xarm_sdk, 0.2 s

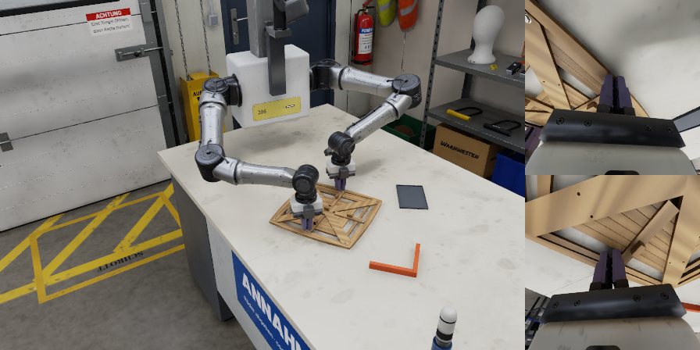R 601 -104 27, 0 0 -100, 19 98 0, 5. L 436 108 27, 0 0 -100, 18 98 0, 5. Base. Camera 1651 -568 896, -82 26 -51, 33 94 -6
right.set_servo_cartesian([600.8, -103.8, 26.8, -179.9, -0.2, 169.1])
right.set_gripper_position(50)
left.set_servo_cartesian([435.8, 107.8, 26.9, 179.9, -0.2, 169.4])
left.set_gripper_position(46)
base.move(0.0, 0.0, 0.0)

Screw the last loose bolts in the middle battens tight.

right.set_servo_cartesian([600.7, -104.2, 26.8, -180.0, -0.2, 169.0])
right.set_gripper_position(86)
left.set_servo_cartesian([435.8, 107.7, 27.4, 179.9, -0.2, 168.5])
left.set_gripper_position(91)
